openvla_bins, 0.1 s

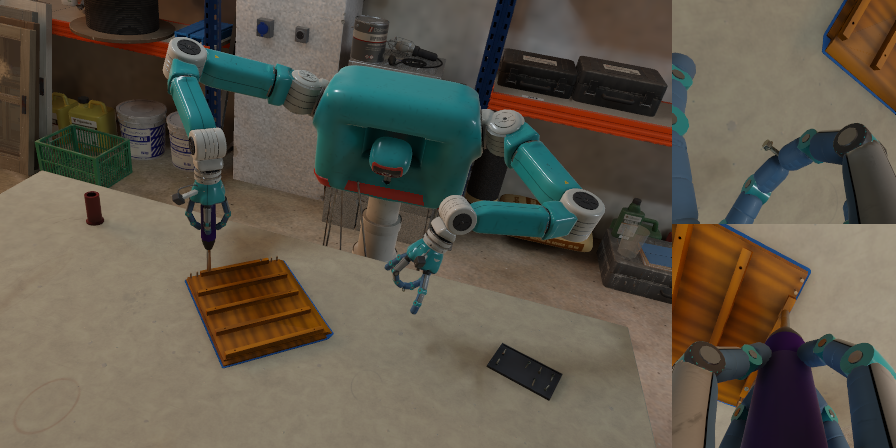R -308 3 1349, -11 84 52, -14 -54 83, 29, tips 0 -20 123, 21 0 122, 0 22 122, -21 0 122. L 148 144 1275, -53 77 35, -79 -31 -53, 0, tips 0 5 111, 76 0 122, 0 -6 111, -75 0 122. Base. Camera 915, 12 -84 -53

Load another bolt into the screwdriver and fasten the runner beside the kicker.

128 128 128 128 128 128 29 128 127 128 128 128 128 128 128 128 128 128 128 120 123 135 109 149 143 0 128 128 128 128 128 128 128 128 128 128 128 128 128 128 128
